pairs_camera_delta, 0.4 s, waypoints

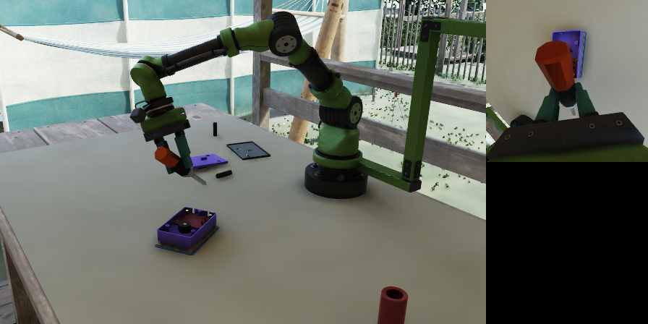R -145 7 1133, 31 94 10, -93 28 25, 33. Camera 548, 1 -94 -35

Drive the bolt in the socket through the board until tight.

position x=+36 y=-35 z=-36 rotation rx=-29.2 ry=-7.1 rz=+7.1 grip=-32
